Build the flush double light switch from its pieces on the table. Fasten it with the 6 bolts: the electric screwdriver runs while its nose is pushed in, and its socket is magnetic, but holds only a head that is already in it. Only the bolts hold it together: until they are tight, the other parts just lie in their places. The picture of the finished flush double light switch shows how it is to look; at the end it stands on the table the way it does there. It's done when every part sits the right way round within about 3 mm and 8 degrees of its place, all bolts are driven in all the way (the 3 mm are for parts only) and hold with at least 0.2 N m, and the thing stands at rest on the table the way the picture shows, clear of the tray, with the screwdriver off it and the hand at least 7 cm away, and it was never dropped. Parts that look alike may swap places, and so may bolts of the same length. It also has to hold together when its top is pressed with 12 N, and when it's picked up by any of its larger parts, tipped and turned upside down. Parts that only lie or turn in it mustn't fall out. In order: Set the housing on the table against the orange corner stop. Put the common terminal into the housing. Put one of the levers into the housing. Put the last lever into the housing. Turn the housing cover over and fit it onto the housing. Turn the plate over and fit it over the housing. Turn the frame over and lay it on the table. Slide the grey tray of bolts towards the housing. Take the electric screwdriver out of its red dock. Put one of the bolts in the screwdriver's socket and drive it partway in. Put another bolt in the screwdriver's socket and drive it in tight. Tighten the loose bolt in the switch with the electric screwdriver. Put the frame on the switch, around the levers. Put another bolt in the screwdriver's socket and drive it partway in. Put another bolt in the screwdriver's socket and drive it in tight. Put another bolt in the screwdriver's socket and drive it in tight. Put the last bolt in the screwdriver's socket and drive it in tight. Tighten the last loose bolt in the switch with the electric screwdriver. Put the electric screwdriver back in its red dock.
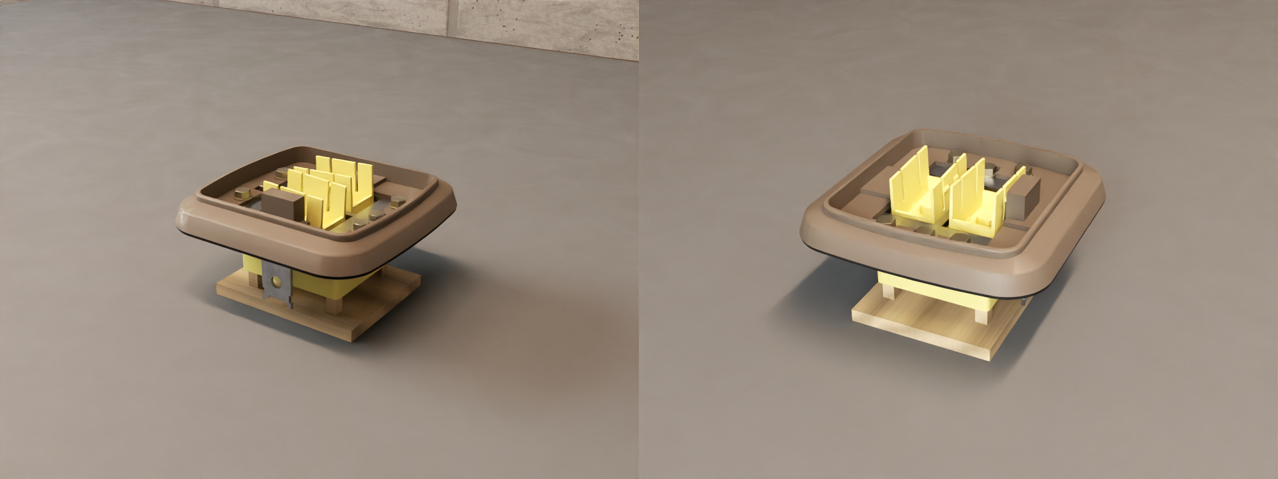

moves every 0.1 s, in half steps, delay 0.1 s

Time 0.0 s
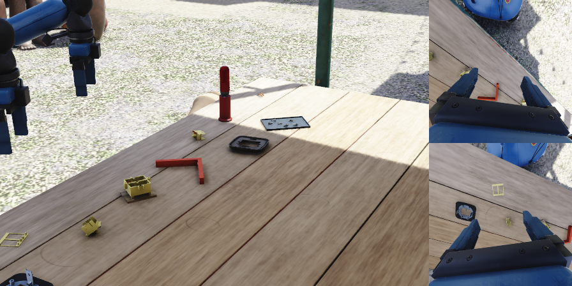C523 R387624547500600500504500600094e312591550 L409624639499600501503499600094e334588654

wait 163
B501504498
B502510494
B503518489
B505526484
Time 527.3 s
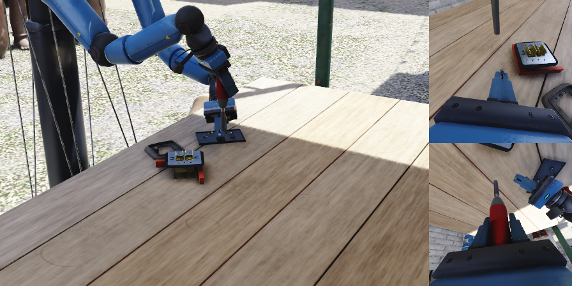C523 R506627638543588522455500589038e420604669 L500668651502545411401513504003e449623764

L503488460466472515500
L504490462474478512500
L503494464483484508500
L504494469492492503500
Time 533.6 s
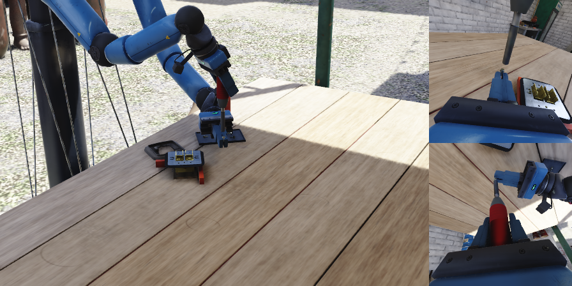C523 R506627638543588522455500589038e420604669 L502665636519523405402499480003e451617753

R502508501
R502512501
R502512501
R502510501
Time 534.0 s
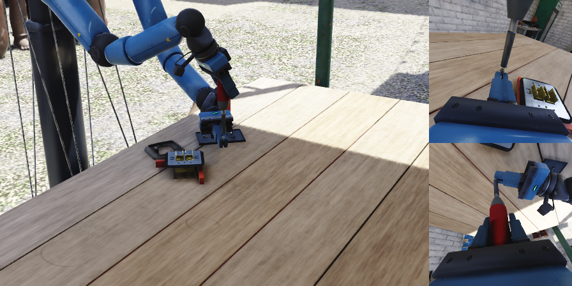C523 R507630638543588522455500589038e420604669 L502665636519523405402499480003e451617753

R500506500
R500502500
hold
hold
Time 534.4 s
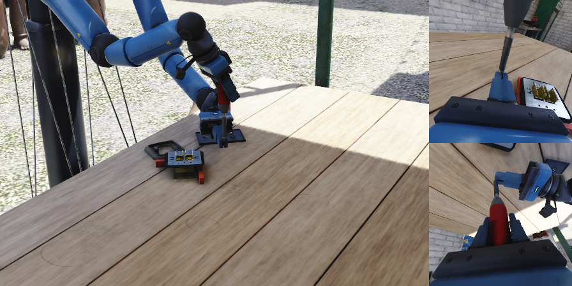C523 R507631638543588522455500589038e420604669 L502665636519523405402499480003e451617753

R497500503
R496500505
hold
R497498501
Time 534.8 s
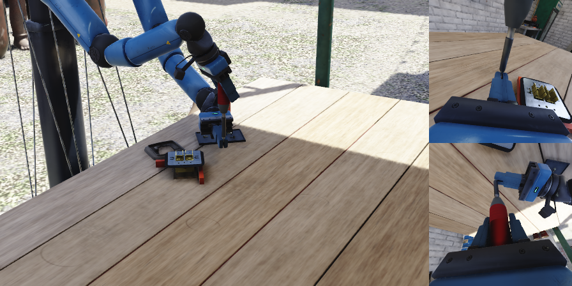C523 R507631639543588522455500589038e419605669 L502665636519523405402499480003e451617753

R498498499500502500500
R499500497500506500500
R502500496500514500500
R502500496500520500500
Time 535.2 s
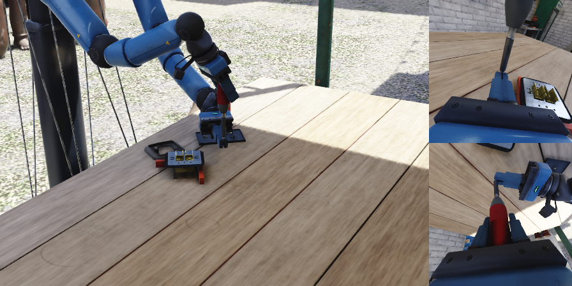C523 R507631638544587519460500592038e419606670 L502665636519523405402499480003e451616753

R501500498500526500500
R502500496500534500500
R500500496500536500500
R501500494501536498500
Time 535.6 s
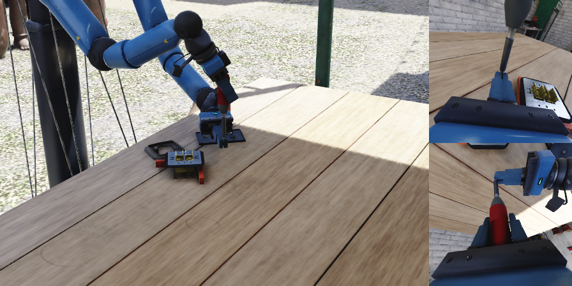C523 R507631637548587508483501598038e417609673 L502665636519523405402499480003e451617753

R499500493501536498500
R499500493500536500500
R499500493500536500500
R501500494500536500500
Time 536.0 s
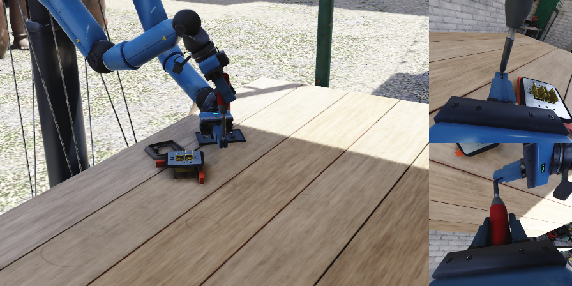C523 R507631635549587496507501600038e416611676 L502665636519523405402499480003e451616753

R500500496500536500500
R498498495500536500500
R496500494501536498500
R496500494501534498500
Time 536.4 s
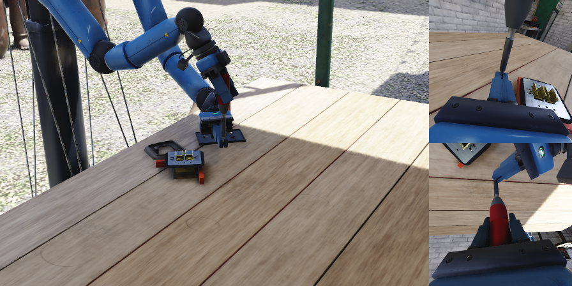C523 R507631634546587482535501594038e416612679 L502665636519523405402499480003e451617753

R496498494500534500500
R495496496502536501500
R495498496500532500500
R495498496500526500500
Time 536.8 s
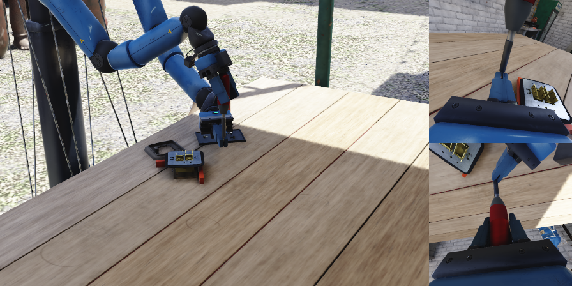C523 R506631633540587471558501581038e417612681 L502664636519523404402499480002e451617753

R496498498500516500500
R498498499500506500500
hold
R499498502
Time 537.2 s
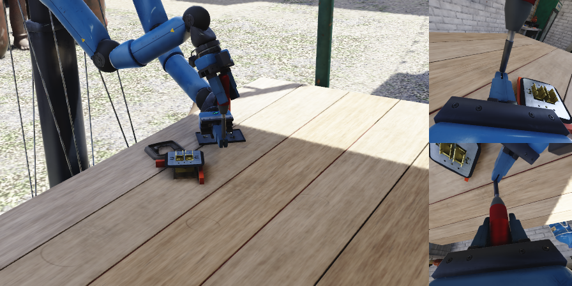C523 R506632632537587467566500575038e418612682 L502665636519523405402499480002e451617753

hold
hold
hold
hold
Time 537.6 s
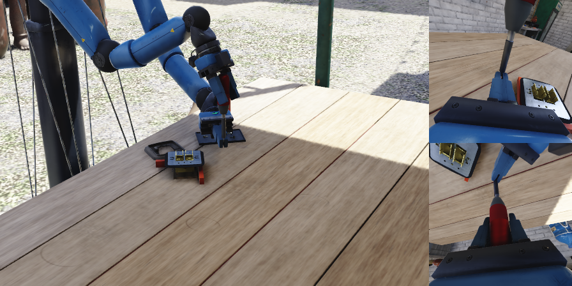C523 R506632632537587467566501575038e418612682 L502665636519523405402499480003e451617753

hold
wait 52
L499498502498500499515
L499498502501500498509
hold
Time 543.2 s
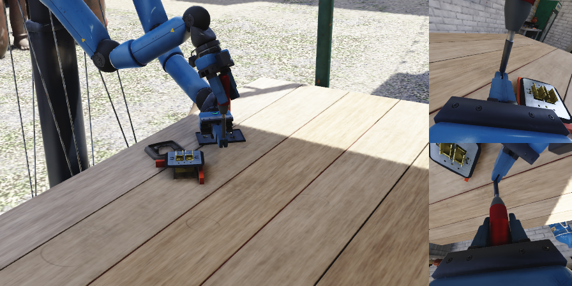C523 R506632632537587467566501575038e418612682 L502665636519522404402500480003e451617753

hold
hold
L498498504
L498496510
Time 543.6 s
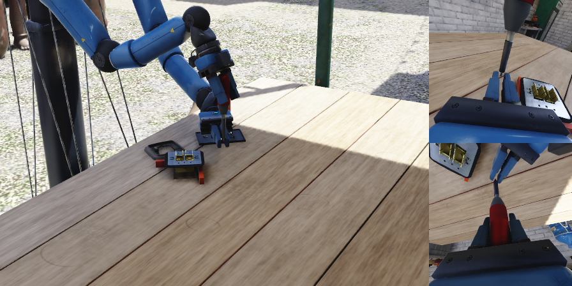C523 R506632632537587467566501575038e418612682 L502664636519523405402500480012e451617753

R499494502 L496494518
R497490501500498500500 L495494524
R488482497500496500500 L495494520500502500500
R474478490500492500500 L491492514
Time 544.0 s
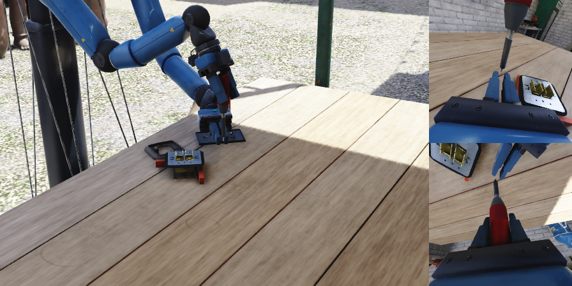C523 R505630632537587468565501576038e418612682 L501664640519523405402500481012e448621759

R454482481500484500500 L482486501502504501500
R431490473500476500500 L468480488504508500488
R420504468500474500500 L449476476509514500500
R419522465500474500500 L429474472514518502500
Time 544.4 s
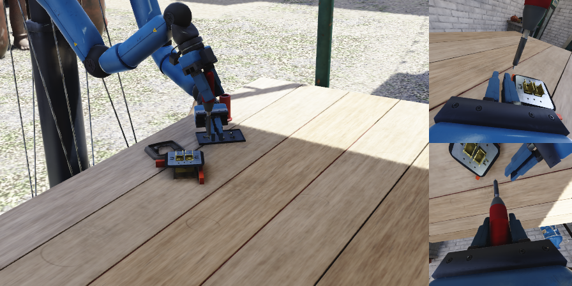C523 R492628626542587474552501585038e409617679 L494660638512527405401500487012e446622760

R432534471500476500500 L422482468517520501500
R450540479500482500500 L419498465517522501500
R472536489500490500500 L430510470513520501500
R488526497 L450520479508516502500
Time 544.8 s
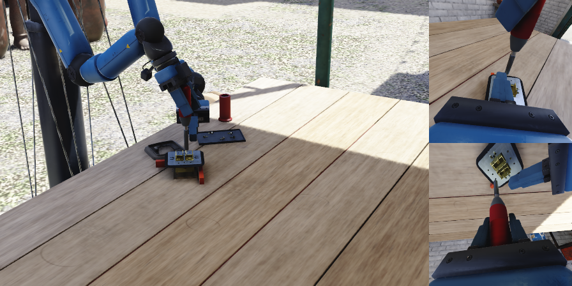C523 R480636621545587480540500592038e400621678 L479658631499538408400500501000e444621757

R496514500499500502500 L470522488506510501500
L486514496
L496506500
hold
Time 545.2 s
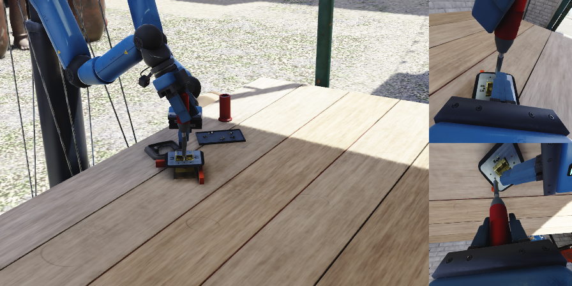C523 R480639621545587480540501592038e398623679 L473663629494541409400500507000e443619753

L500500500
hold
R500498500
hold
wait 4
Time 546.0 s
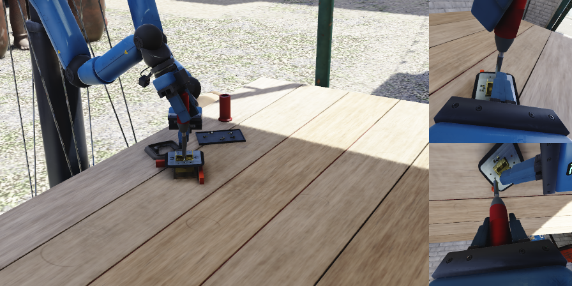C523 R480639621545587480540501592038e398622679 L473663629494541409400500507000e444619753

hold
hold
hold
hold
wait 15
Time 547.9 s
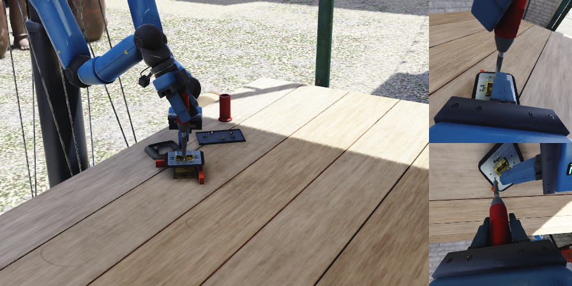C523 R480639621545587480540501592038e398623679 L473663629494541409400500507000e444619753

hold
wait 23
R500502500
R500504500
R497504501
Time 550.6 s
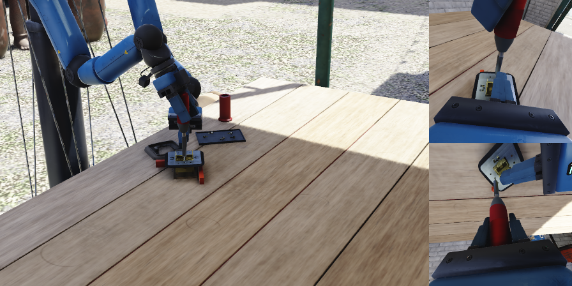C523 R480640621545587480540501592038e398623679 L473663629494541409400500507000e444619753

R500504500
R500502500
R501500503
hold
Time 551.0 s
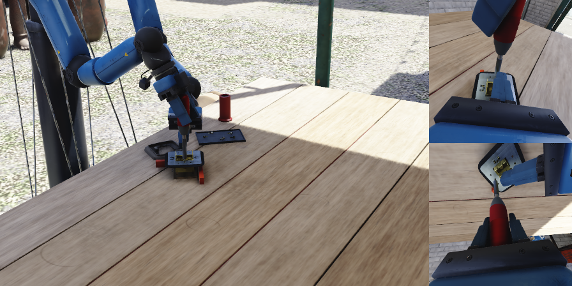C523 R480641621545587480540501592038e398623679 L473663629494541409400500507000e444619753

R499498502
hold
R497498501
hold
R497498501
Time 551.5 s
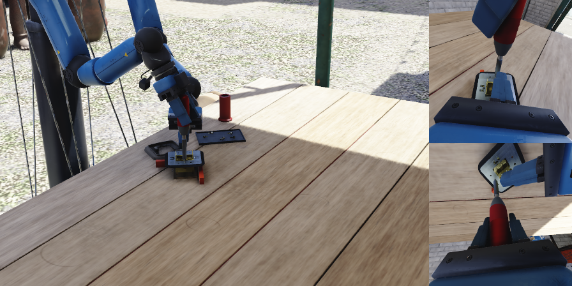C523 R480641621545587480540501592038e398623679 L473663629494541409400500507000e444619753

R497498501
hold
R498498499
hold
R500498500
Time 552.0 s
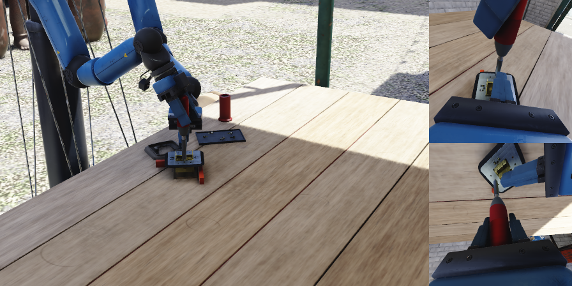C523 R480642621545587480540501592038e398623680 L473663629494541409400500507000e444619753

R502498501
R502498501
R499500502
hold
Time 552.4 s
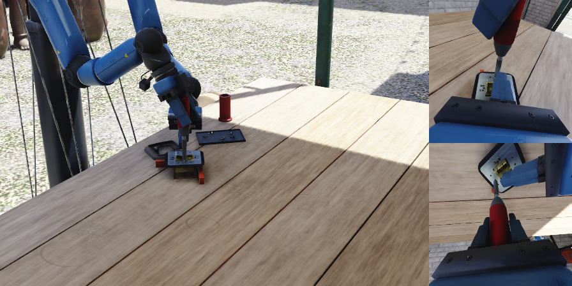C523 R480642621545587480540501592038e398623679 L473663629494541409400500507000e444619753

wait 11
R499498502
R499500502
R499502502
R499502502
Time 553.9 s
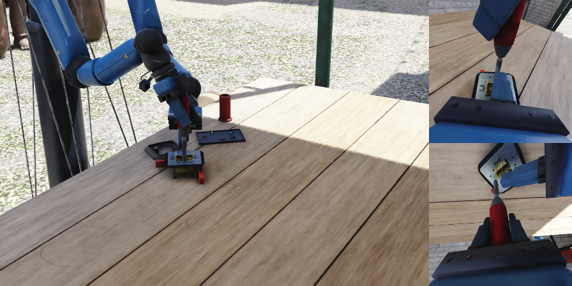C523 R480642621545587480540501592038e398623680 L473663629494541409400500507000e444619753

R499504502
R499504502
R499506502
R499508502
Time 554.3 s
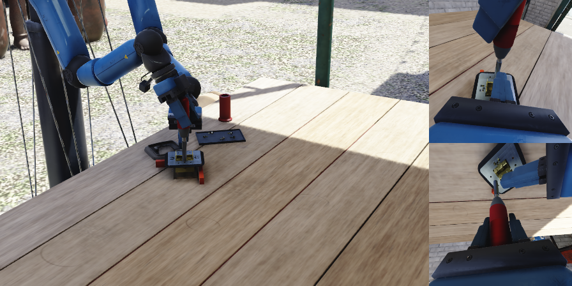C523 R480643621545587480540501592038e397623680 L473663629494541409400500507000e444619753

R498510499
R498510499
hold
hold
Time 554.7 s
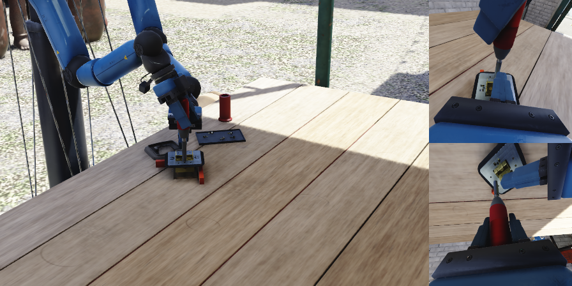C523 R480643621545587480540501592038e397623680 L473663629494541409400500507000e444619753

hold
hold
R500508500
hold
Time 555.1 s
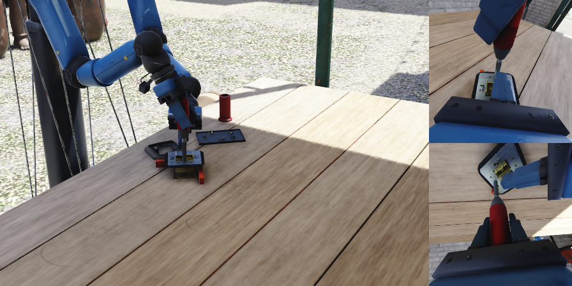C523 R480643621545587480540501592038e397623680 L473663629494541409400500507000e444619753

hold
L499504497
L499508497
L498510499
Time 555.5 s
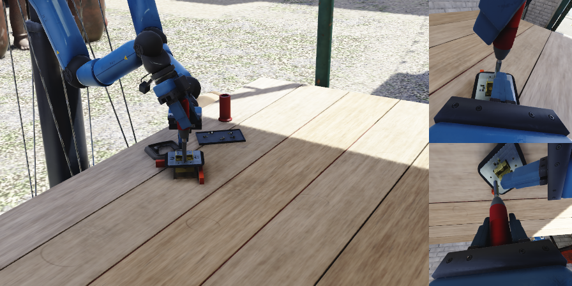C523 R480644621545587480540501592038e397623680 L473663629494541409400500507000e444619753

L500510500
L500512500
R498504499 L500510500
L500508500
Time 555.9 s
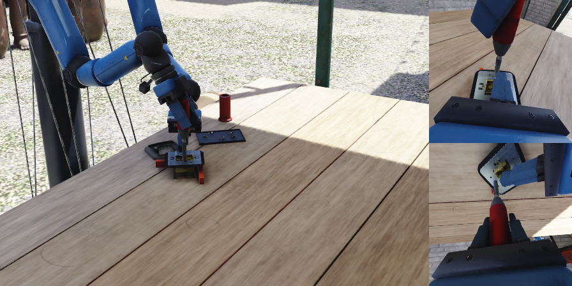C523 R480644621545587480540501592038e397623680 L473665629494541409400500507000e444619752

R498504499 L500510500
hold
hold
hold
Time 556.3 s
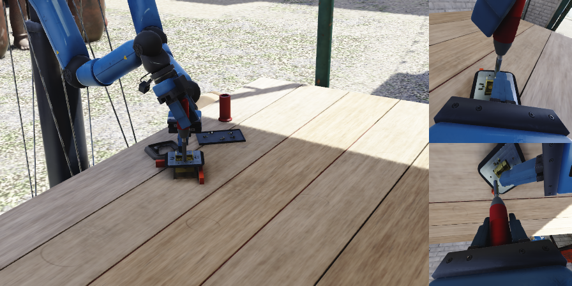C523 R480643621545587480540501592038e397623680 L473665629494540409400500507000e444618752

R500504500
hold
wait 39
R500502500
R500498500
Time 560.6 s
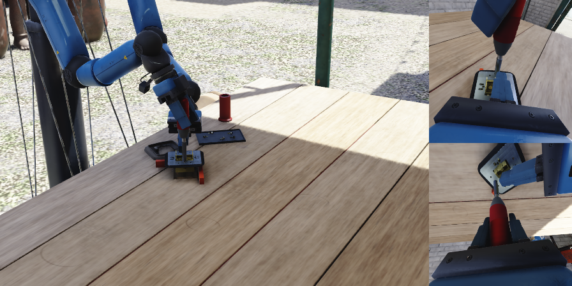C523 R480643621545587480540501592038e397623680 L473665629494540409400500507000e444618752

R500494500
R500490500
R500484500
R500478500500498500500
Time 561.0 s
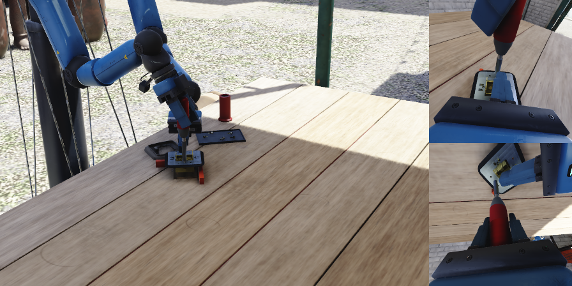C523 R480642621545587480540501592038e397623680 L473665628494540409400500507000e444618752

R504472500 L499510502
R519470498500494500500 L500506500
R538470493502486501500 L500500500
R562472494502476501500 L500490504504502500500
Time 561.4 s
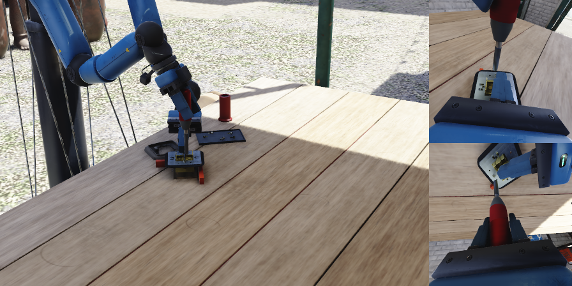C523 R484636620546587483534500594038e402620676 L473665629494541409400500507000e444618752

R582476498500464500500 L502478510505502498500
R589478508498454499500 L506476520509506495500
R580478522498448499500 L507486538518514491500
R561478539501444498500 L513500559529522485514
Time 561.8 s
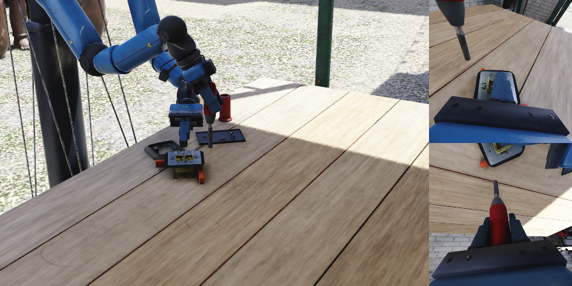C523 R500632621548587496507501600038e412611670 L474662632491547412401502511000e444620755

R538478555501444498500 L519516577538526480509
R516480560500448500500 L522524590543530478500
R499482559500456500500 L523526594543532478500
R492486547500468500500 L522526596544532476500
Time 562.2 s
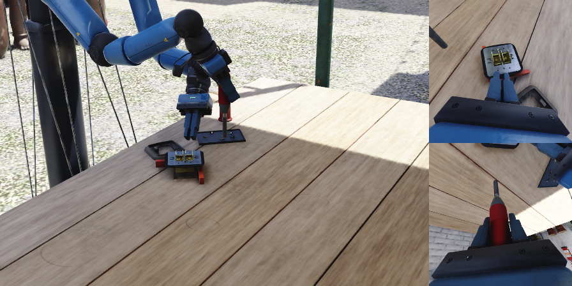C523 R508628633546587516467500594038e419604667 L478665650484571432406511532008e446622759

R490490531500480500500 L521524598546532477500
R492494516 L525522598546532477500
R496498505500498500500 L528522597546532477500
L529520595546532477500
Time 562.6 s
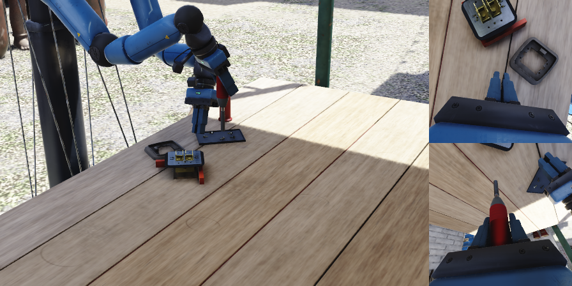C523 R506627638544587522455500589038e420604669 L484670671486592463419511557008e447622760

L527518594545532479500
L521516583540526481500
L517512563529520485500
L510506540519514491500
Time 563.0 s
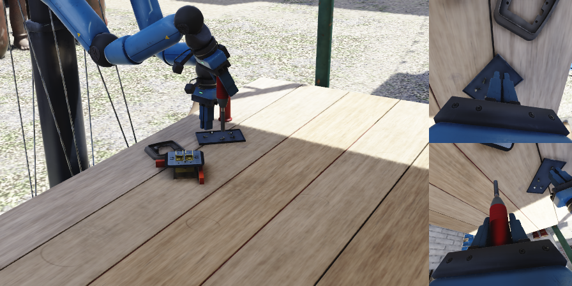C523 R506627638544587522455500589038e420604669 L489674690496600494433502575008e447622761

L505504518511508496500
L502502505503504497500
hold
hold
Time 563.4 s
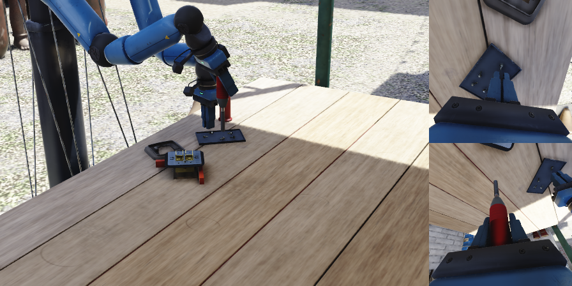C523 R506627638544587522455500589038e420604669 L491675694500600501438499578008e447622761

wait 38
L500504500
L500510500
L500518500
L500524500
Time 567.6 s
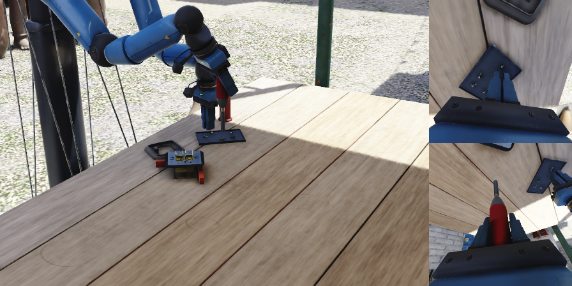C523 R506627638544587522455500589038e420604669 L491676694500600501438499578008e447622761

L502524501
L502522501
L500516500
L497508501
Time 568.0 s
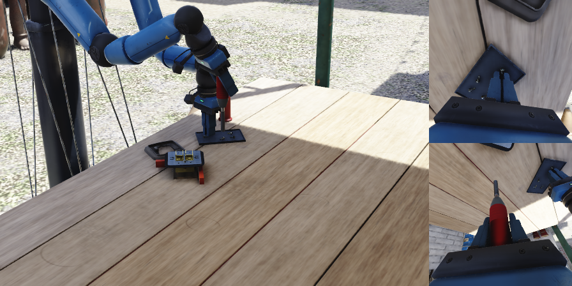C523 R506627638544587522455500589038e420604669 L491682694499600501438499578008e447622761

hold
hold
L500500500500500500492
hold
hold
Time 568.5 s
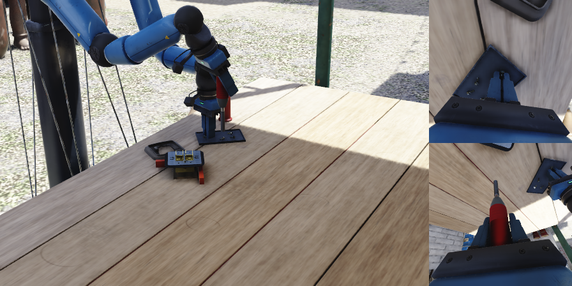C523 R506627638544587522455500589038e420604669 L491683694499600501438499578008e447622761

hold
L499498502
L499494502
L499488502
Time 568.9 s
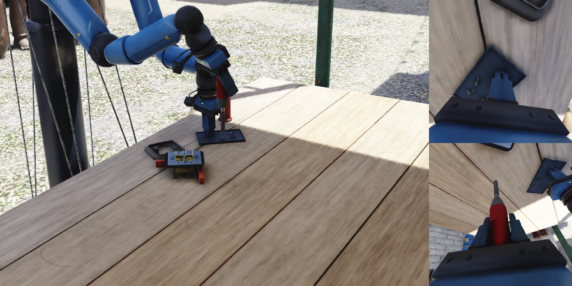C523 R506627638544587522455500589038e420604669 L491682694499600501438499578003e447622761

L500478500
L500470500
L500472500
L500478500
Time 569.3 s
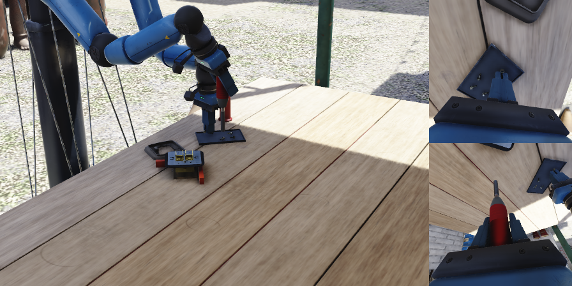C523 R506627638544587522455500589038e420604669 L491678694500600501438499578003e447622761

L500488500
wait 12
L500498500
hold
hold
hold
